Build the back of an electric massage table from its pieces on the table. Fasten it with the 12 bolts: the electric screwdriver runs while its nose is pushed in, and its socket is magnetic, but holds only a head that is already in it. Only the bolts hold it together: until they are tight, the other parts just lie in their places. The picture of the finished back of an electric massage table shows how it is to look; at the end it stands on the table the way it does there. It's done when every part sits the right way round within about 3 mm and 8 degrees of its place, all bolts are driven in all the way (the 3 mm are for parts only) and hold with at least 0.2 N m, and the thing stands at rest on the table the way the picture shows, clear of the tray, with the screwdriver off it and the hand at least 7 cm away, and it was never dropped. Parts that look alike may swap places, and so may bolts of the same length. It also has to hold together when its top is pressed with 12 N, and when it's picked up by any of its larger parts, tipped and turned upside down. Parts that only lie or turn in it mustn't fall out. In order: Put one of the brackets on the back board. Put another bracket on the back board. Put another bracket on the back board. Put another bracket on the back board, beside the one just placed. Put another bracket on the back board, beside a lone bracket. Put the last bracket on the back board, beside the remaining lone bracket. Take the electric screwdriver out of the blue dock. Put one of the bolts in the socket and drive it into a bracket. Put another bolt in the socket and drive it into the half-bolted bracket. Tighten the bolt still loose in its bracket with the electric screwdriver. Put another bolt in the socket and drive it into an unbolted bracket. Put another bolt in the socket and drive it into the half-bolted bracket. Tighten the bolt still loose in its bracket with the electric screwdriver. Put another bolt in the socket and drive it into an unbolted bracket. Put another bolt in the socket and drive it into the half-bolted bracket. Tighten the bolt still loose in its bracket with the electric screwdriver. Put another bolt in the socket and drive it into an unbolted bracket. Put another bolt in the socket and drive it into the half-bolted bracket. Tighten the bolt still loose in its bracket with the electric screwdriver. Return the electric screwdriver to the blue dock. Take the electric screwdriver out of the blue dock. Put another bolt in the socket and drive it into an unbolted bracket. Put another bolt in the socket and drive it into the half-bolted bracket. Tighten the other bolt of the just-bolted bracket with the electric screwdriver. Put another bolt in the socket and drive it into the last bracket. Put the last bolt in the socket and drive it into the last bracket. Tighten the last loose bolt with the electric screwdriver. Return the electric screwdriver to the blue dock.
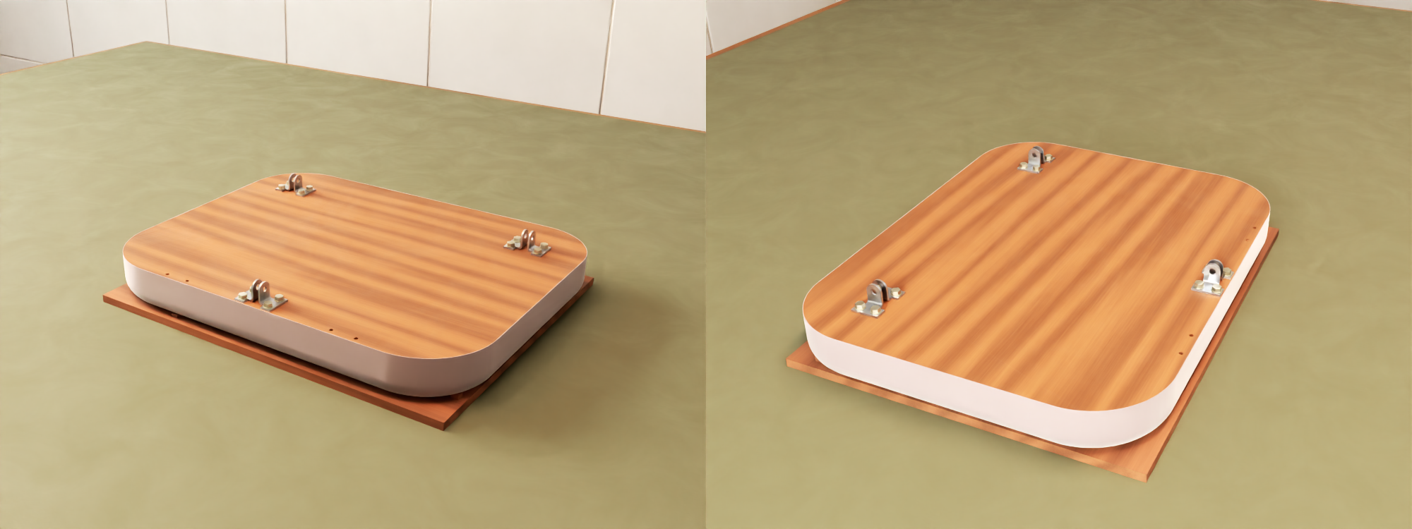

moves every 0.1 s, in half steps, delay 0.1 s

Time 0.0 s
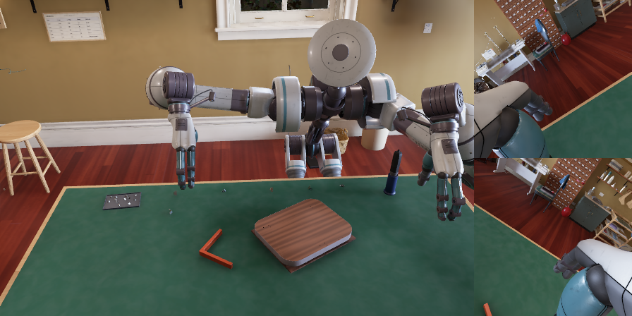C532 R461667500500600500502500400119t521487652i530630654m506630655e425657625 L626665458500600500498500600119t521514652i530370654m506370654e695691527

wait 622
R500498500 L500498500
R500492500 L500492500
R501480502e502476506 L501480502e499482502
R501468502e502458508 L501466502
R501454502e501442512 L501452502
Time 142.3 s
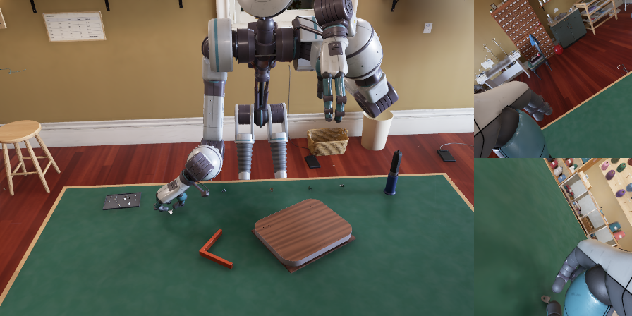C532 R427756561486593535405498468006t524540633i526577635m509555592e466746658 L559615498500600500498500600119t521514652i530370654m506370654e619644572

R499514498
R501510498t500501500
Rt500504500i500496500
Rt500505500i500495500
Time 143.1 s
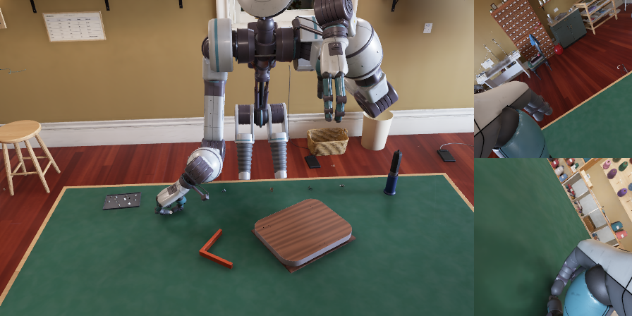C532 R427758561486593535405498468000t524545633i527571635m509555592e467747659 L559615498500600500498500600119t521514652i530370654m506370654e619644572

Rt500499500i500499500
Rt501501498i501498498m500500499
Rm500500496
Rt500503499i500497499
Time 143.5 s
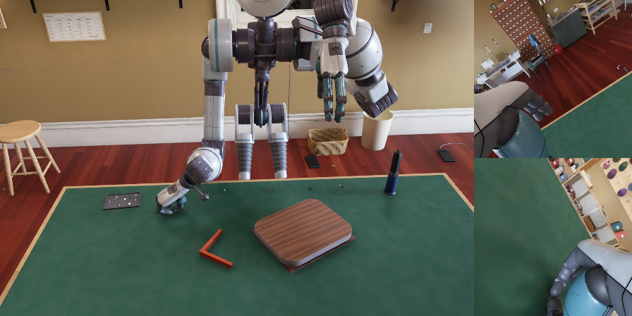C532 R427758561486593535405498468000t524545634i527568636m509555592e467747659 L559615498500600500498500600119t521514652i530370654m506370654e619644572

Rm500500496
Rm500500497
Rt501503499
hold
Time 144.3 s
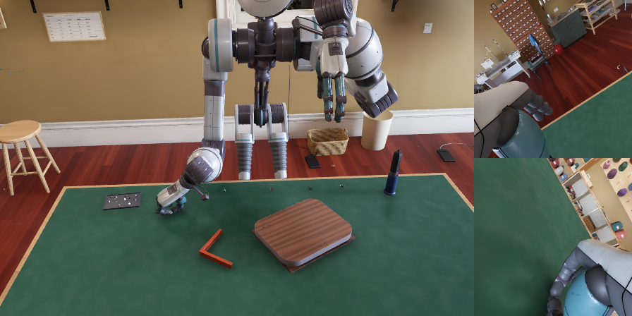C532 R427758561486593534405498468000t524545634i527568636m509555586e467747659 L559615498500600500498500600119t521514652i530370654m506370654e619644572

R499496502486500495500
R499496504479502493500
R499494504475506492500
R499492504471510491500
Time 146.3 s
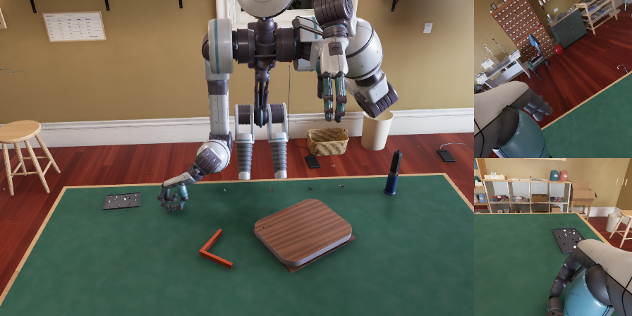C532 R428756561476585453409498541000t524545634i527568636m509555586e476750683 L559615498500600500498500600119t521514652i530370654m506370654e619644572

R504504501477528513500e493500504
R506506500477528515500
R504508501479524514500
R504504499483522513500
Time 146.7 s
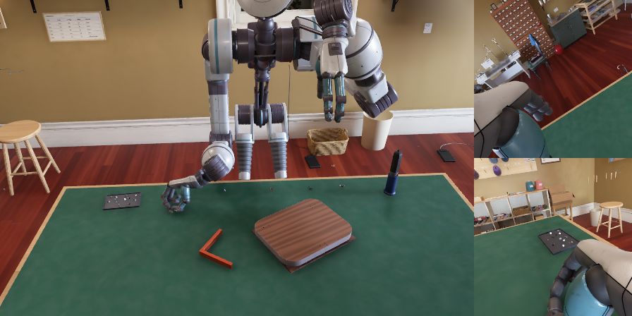C532 R428756561459574446419498558000t524545634i527568636m509555586e477750684 L559615498500600500498500600119t521514652i530370654m506370654e619644572

R502502499486518510500e506500492
R502502499491512507500e490500492
R500504500495506504500t500501499i500499499
Rt500499500i500501500
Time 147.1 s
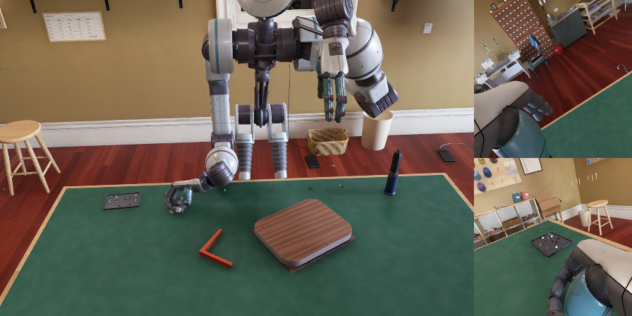C532 R428757560450567445425498566000t524545634i527568636m509555586e477750682 L559615498500600500498500600119t521514652i530370654m506370654e619644572

hold
Rt500499500
Rt500498500i500502500
Rt500498500
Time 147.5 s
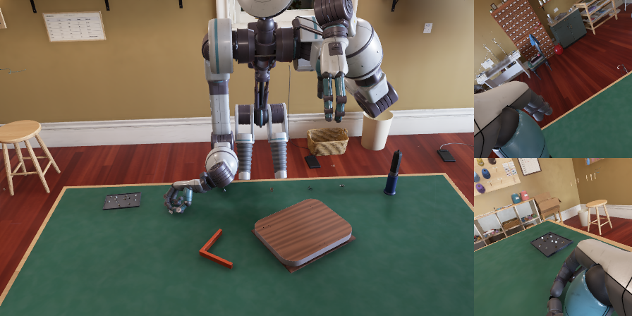C532 R428757560450567445425498566000t524544634i527569636m509555586e477750682 L559615498500600500498500600119t521514652i530370654m506370654e619644572

Rt500495500i499506500m500500501
Rt500492500i499509500m500500504
Rt500494500i499509500m500500505
Rt500497500m499500505
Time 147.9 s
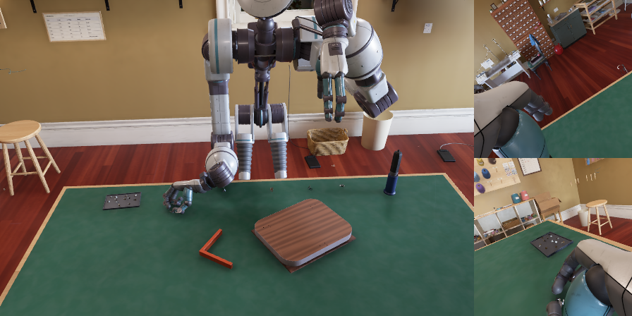C532 R428757560450567445425498566009t524537634i526578636m509555589e477750682 L559615498500600500498500600119t521514652i530370654m506370654e619644572

hold
Rm500500502
hold
Rt500501500m500500501
R500496500
R500492500i500499500
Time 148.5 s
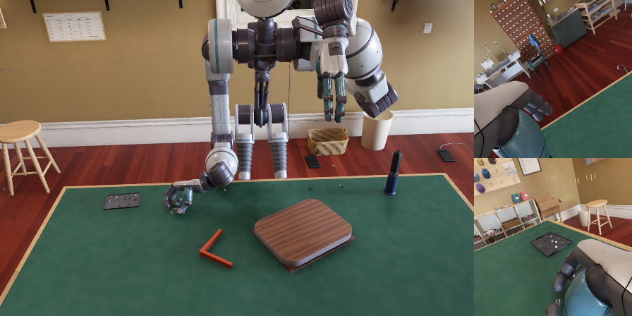C532 R428756560450567445425498566010t524537634i526580636m508554593e477750682 L559615498500600500498500600119t521514652i530370654m506370654e619644572

R500486500502500499500t500501499i500498499e493500496
R498480501504496499500t500502499i500497499m500500497
R496476501509488495500t500501500i500499500m500500501
R496476501518480489500m500500501
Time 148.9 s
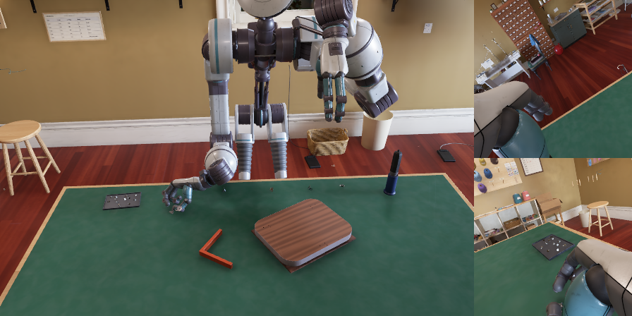C532 R428753560452568445423497564008t524538633i526578635m508554591e476750682 L559615498500600500498500600119t521514652i530370654m506370654e619644572

R496476499525468485500
R493478498530458481500e449498502
R491484498534452480500
R491486496535450482500
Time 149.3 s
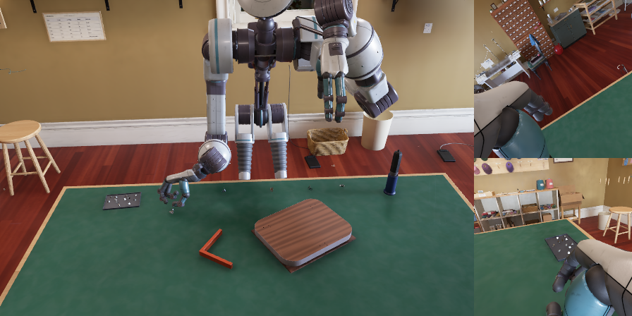C532 R428749560473582450410496544008t524538633i526578636m508554593e470749682 L559615498500600500498500600119t521514652i530370654m506370654e619644572

R490488494533446485500e424490496
R491490496533444485500
R491490496529442486500
R492492494527440486500e416482496
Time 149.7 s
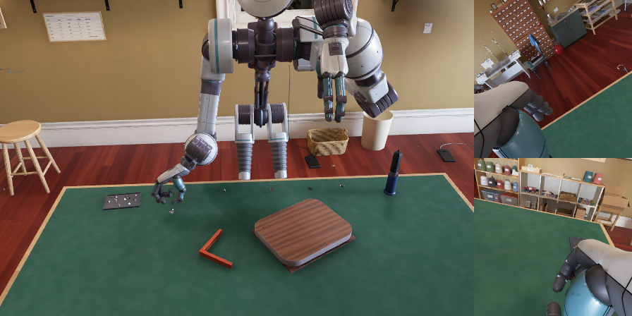C532 R427748560498594466400501506008t524538633i526578636m508554593e455748681 L559615498500600500498500600119t521514652i530370654m506370654e619644572

R492492494524440489500
R490492494522440490500
R490496494520438490500
R490498492516436491500e416470502
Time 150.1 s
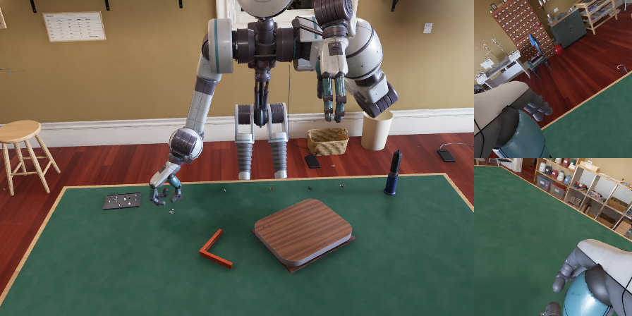C532 R427747560515598486407510465008t524538633i526578636m508554593e439744680 L559615498500600500498500600119t521514652i530370654m506370654e619644572

R492502492512436492500
R494504493511436493500
R494506493509436493500
R495508495505436495500
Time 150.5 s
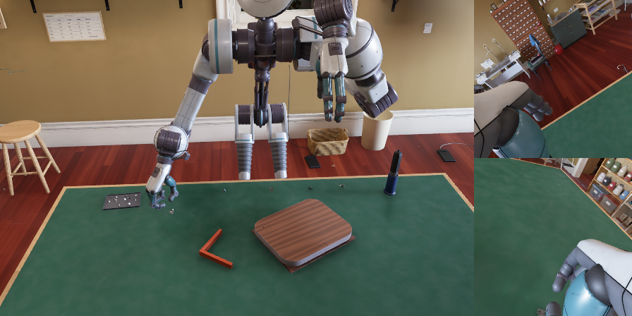C532 R426747559521598505432518429008t524538633i526578636m508554593e422737681 L559615498500600500498500600119t521514652i530370654m506370654e619644572

R496508495501436496500
R499508496499436496500
R499508496497436497500
R499510498495436497500
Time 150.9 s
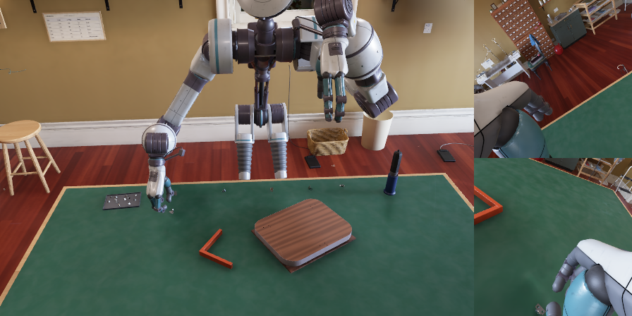C532 R425749559517597516477520405008t524538633i526578636m508554593e406728682 L559615498500600500498500600119t521514652i530370654m506370654e619644572

R498510501491436498500
R498508501487436497500
R498506501489452497500
hold
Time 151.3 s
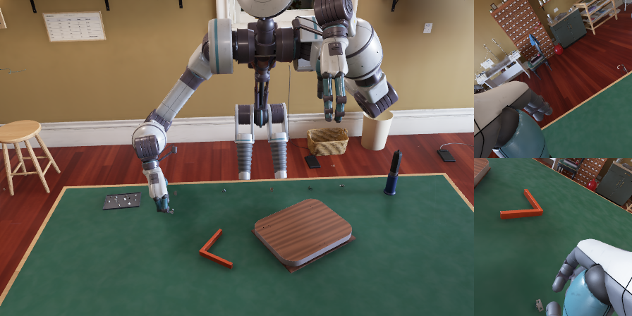C532 R425750559510598516516514402008t524538633i526578636m508554593e399722684 L559615498500600500498500600119t521514652i530370654m506370654e619644572

R500504500499496498500
hold
hold
R500502500498492499500
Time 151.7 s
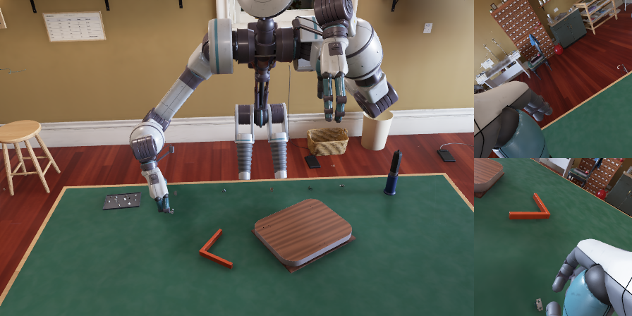C532 R425750559510598515521513403008t524538633i526578636m508554593e397720684 L559615498500600500498500600119t521514652i530370654m506370654e619644572

R501504502492470500500
R501508502484450500500
R499508504479440500500e480480510
R499508504477440498500
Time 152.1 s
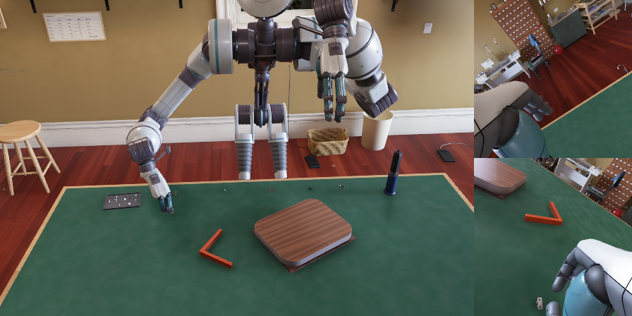C532 R425752559506599508548504413008t524538633i526578636m508554593e393717686 L559615498500600500498500600119t521514652i530370654m506370654e619644572

R499506504477448498500
R499506504481458497500
R501506502487470497500
R500502500491480498500
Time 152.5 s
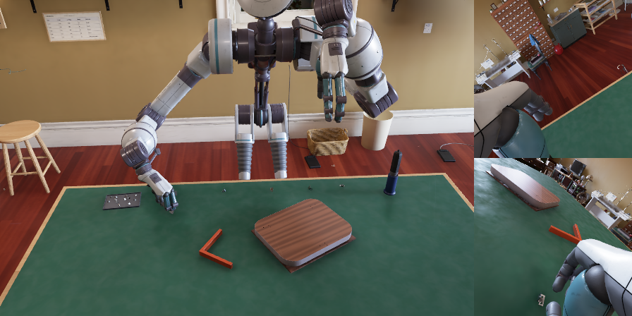C532 R425752560507600497571493430008t524538633i526578636m508554593e392715687 L559615498500600500498500600119t521514652i530370654m506370654e619644572

R500502500
hold
R500500500500500500500
hold
R500500500
hold
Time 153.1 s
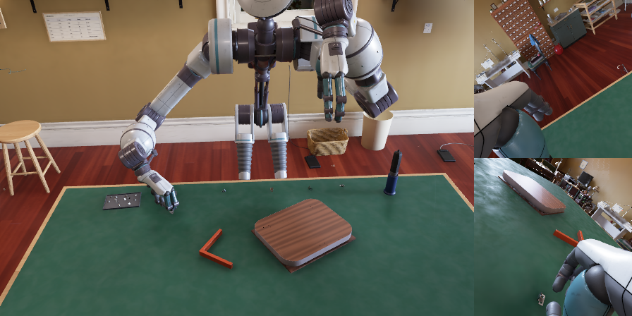C532 R425753559507600494576491435008t524538633i526578636m508554593e391715687 L559615498500600500498500600119t521514652i530370654m506370654e619644572

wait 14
R502500501
R507502502500498500500
R512506505500496500500
R515508508500496500500
R517512510500496500500
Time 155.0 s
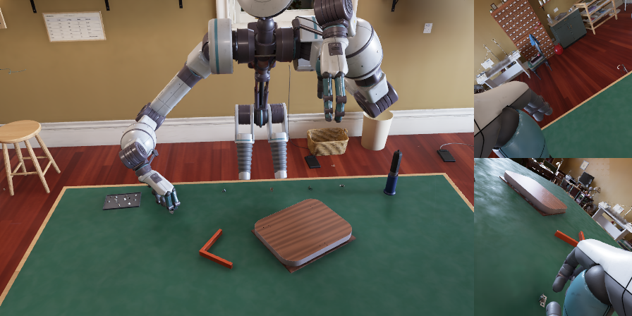C532 R426753560507600494576491436008t524538633i526578636m508554593e391715687 L559615498500600500498500600119t521514652i530370654m506370654e619644572

R517516508500494500500
R512518505
R507516502
R502512501500498500500
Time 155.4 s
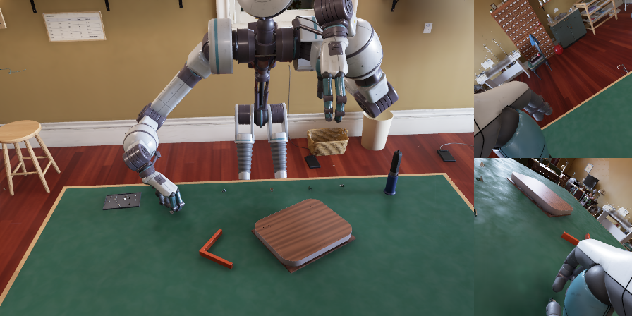C532 R429757562507600495579491439008t524538633i526578636m508554593e393716688 L559615498500600500498500600119t521514652i530370654m506370654e619644572

R500508500t500501500i500498500
Rt500504500i501495500
Ri501495500
Rt500504500i501495500
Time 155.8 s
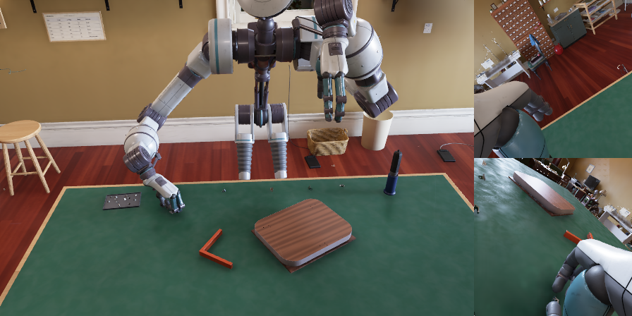C532 R429758562507600495579491439006t524539633i526576636m508554593e393716688 L559615498500600500498500600119t521514652i530370654m506370654e619644572

Rt500503500i500495500
Rt500503500i500495500
Rt500503500i500495500
Rt500504500i501495500
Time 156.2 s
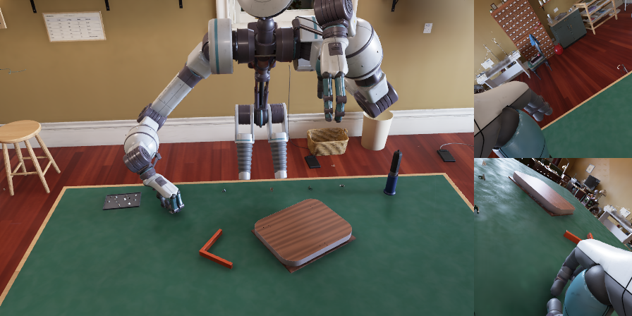C532 R429758562507600495579491439000t524544634i527570636m508554593e393716688 L559615498500600500498500600119t521514652i530370654m506370654e619644572

Rt500501499i500499499
Rt501503497i501497497m500500497
Ri501496497m500499496
Rt501505498i501495498
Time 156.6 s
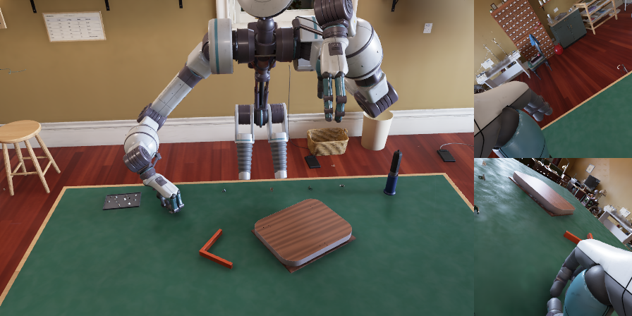C532 R429758562507600495579491439000t524544633i527569636m508554591e393716688 L559615498500600500498500600119t521514652i530370654m506370654e619644572

Rt500505498m500500496
Rm500500496
Rm500500496
Rm500500496
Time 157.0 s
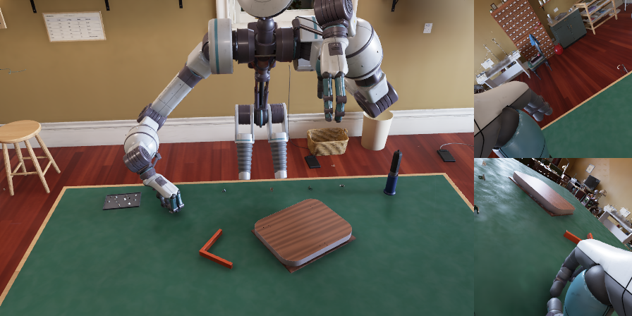C532 R429758562507600495579491439000t524544633i528568636m508554586e393716688 L559615498500600500498500600119t521514652i530370654m506370654e619644572

Rm500500496
R500498500m500500496
R502492499m500500497
R508482498m500501497
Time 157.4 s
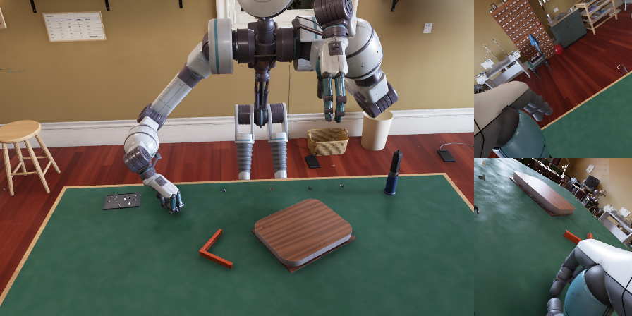C532 R429758562507600495579491439000t524544633i528568636m509554582e393716688 L559615498500600500498500600119t521514652i530370654m506370654e619644572

R517472493500502500500
R533462485500504500500m500502499
R548454479500508500500
R562448470500508500500
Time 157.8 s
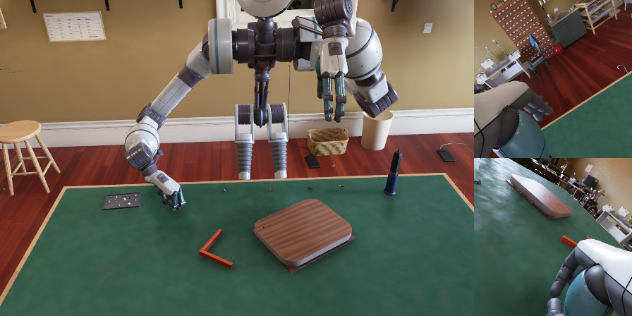C532 R433753560507600495578491438000t524544633i528568636m509555579e392716686 L559615498500600500498500600119t521514652i530370654m506370654e619644572

R572442466499508498500
R578440466499508498500t501505498
R578438466500510500500
R580440466498510501500
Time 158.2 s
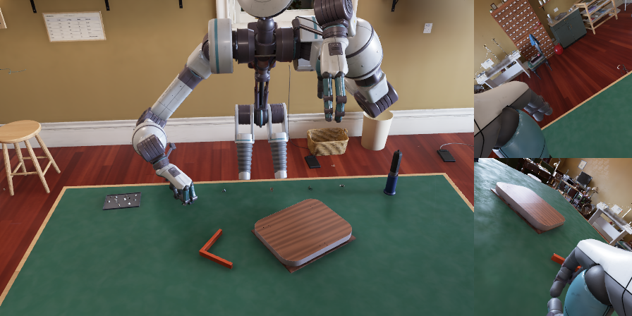C532 R447741554507600495574491434000t524544633i528568636m509556579e394717676 L559615498500600500498500600119t521514652i530370654m506370654e619644572

R579442464498510501500
R583452463499510498500
R585460462499510498500
R589476461499510498500
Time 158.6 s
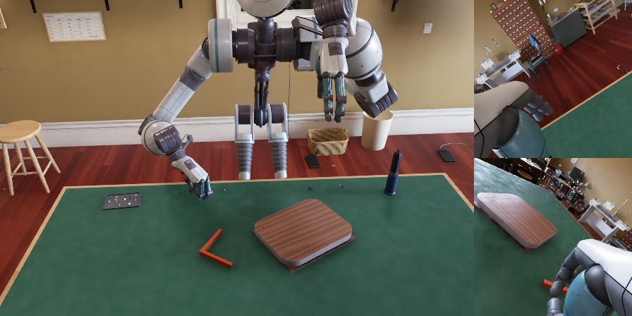C532 R465729545507600494569491428000t524544633i528568636m509556579e402721659 L559615498500600500498500600119t521514652i530370654m506370654e619644572

R591488461498510501500i501495497
R592506458498510501500
R593518460498510501500
R591530461499510498500
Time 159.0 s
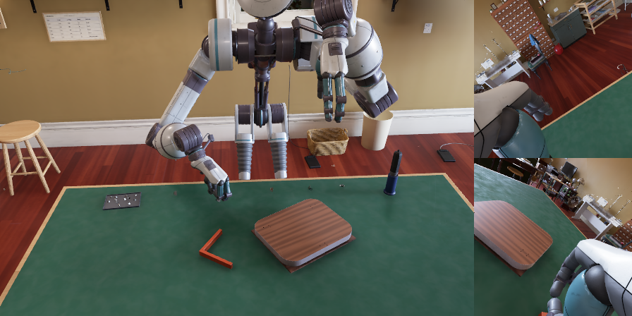C532 R482727538506600493564491424000t524544633i528568636m508556579e411724648 L559615498500600500498500600119t521514652i530370654m506370654e619644572

R589536461499510498500
R589540461498510501500
R587540462498512501500
R580536466498510501500
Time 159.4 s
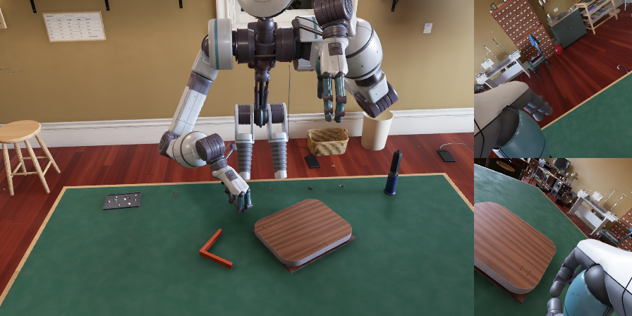C532 R500734530506600494558491419000t524544633i528568636m509556579e426729640 L559615498500600500498500600119t521514652i530370654m506370654e619644572

R566528469498508501500
R548520479498506501500
R530516488
R513508494
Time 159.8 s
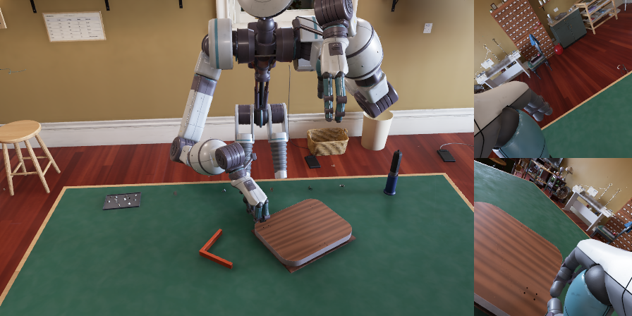C532 R515740523505600493553492416000t524544633i528568636m508556579e439733634 L559615498500600500498500600119t521514652i530370654m506370654e619644572

hold
hold
Rt502505498
Re422454472
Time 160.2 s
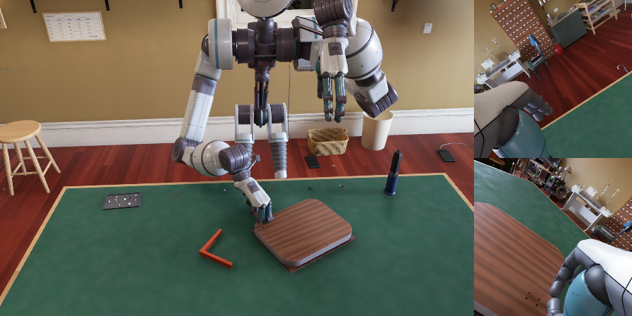C532 R516740523505600493553491416000t524544633i528568636m509556579e440733634 L559615498500600500498500600119t521514652i530370654m506370654e619644572

hold
hold
R503504503501500498500
hold
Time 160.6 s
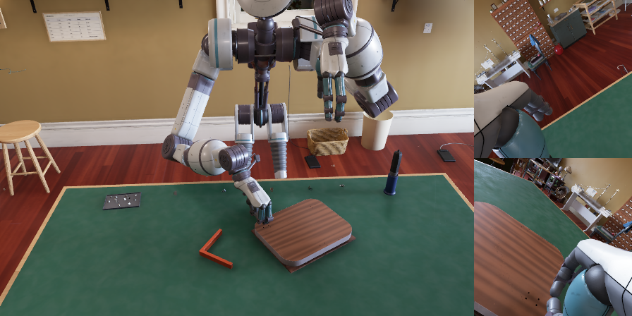C532 R516741523505600493553491416000t525544633i528568636m508556579e430727631 L558615498500600500498500600119t521514652i530370654m506370654e619644572

Rt500505498
hold
hold
hold
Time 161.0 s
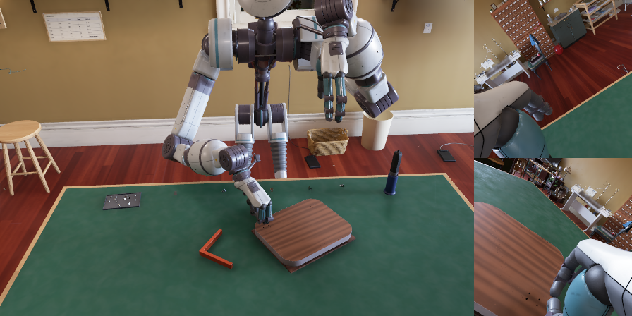C532 R516740523505600492553491415000t525544633i528568636m508556579e430727631 L559615498500600500498500600119t521514652i530370654m506370654e619644572

hold
R500500500
hold
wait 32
Rt500505498
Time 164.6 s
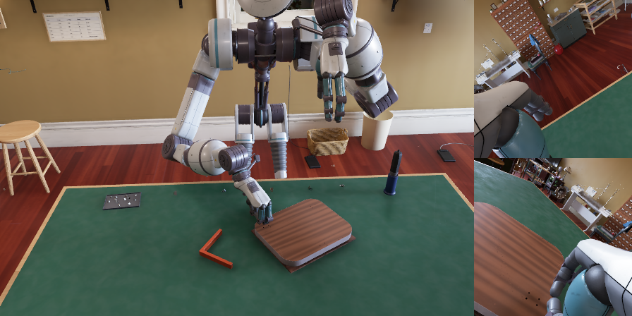C532 R516741523505600492553491415000t525544633i528568636m508556579e430727631 L559615498500600500498500600119t521514652i530370654m506370654e619644572

R504500501
R509500502
R515502502
R518504503
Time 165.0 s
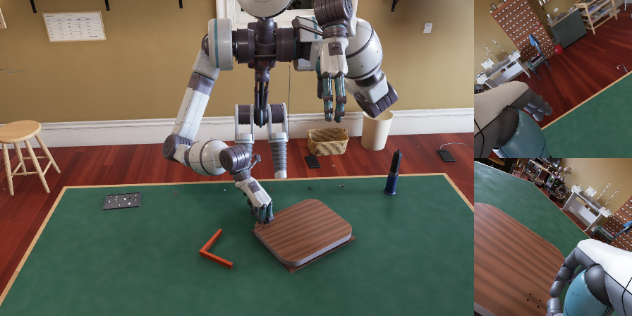C532 R518741523505600492553491416000t525544634i528568636m508556579e431727630 L559615498500600500498500600119t521514652i530370654m506370654e619644572

R519508503
R515512502
R511516501
R507518502
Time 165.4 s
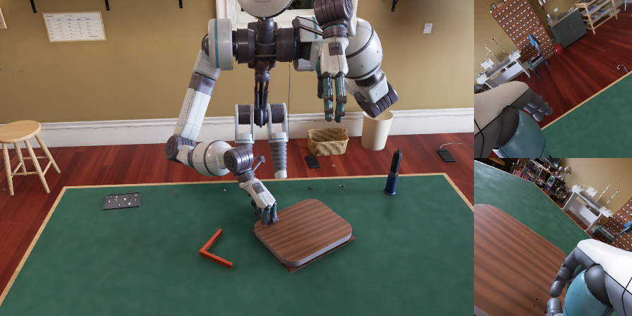C532 R520743523505600493553491415000t525544634i528568636m508556579e433728630 L559615498500600500498500600119t521514652i530370654m506370654e619644572

R504520501
R502518501
R500516500
R500514500
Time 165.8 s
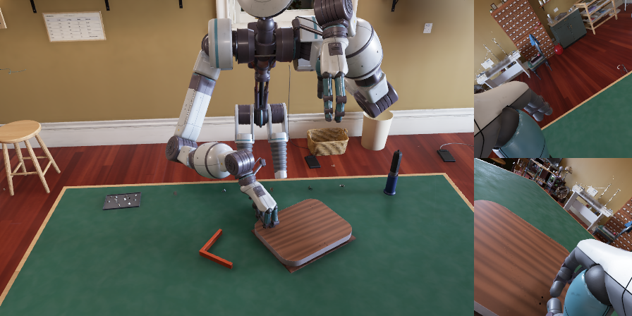C532 R521747524505600493553491415000t524544634i528568636m508556579e434729632 L559615498500600500498500600119t521514652i530370654m506370654e619644572

R500510500
R500506500
hold
Rt500503499i500497499
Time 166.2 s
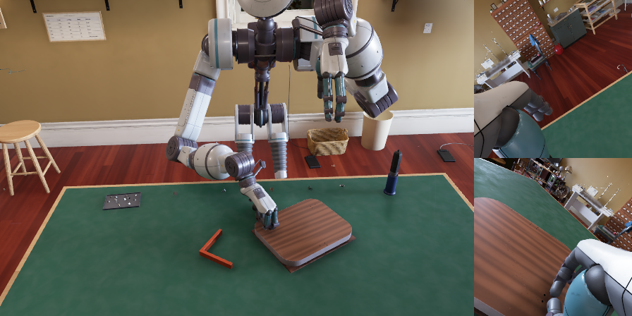C532 R521748523505600492553491416000t525544633i528568636m508556579e434730632 L559615498500600500498500600119t521514652i530370654m506370654e619644572

Rt500501500i500499500
Rt500499500i500501500
hold
Rt500498500i500502500
Rt500498500
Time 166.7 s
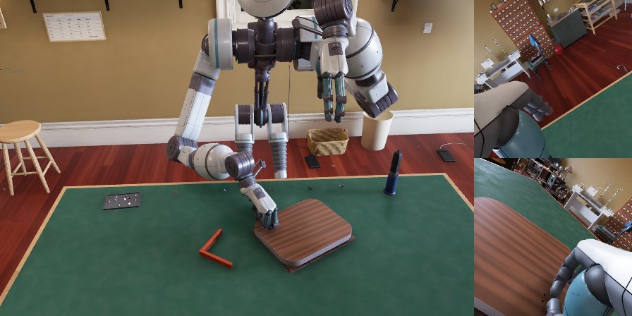C532 R521748524505600492553491415000t524543634i528569636m508556579e434730632 L559615498500600500498500600119t521514652i530370654m506370654e619644572

Rt500496500i499506500m500499505
Rt500493499i499509499m500500507
Rt500495499i499507499m500500507
Rt500498500m500500507
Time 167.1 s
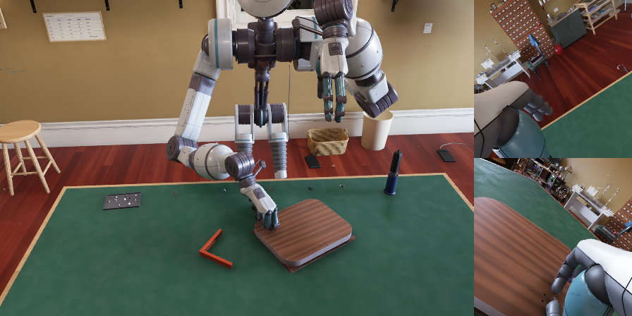C532 R521748524505600492553491415008t524538633i527577635m508556584e434730632 L559615498500600500498500600119t521514652i530370654m506370654e619644572

Rm500499506
Rm500499505
R500498500t500501500
R500494500
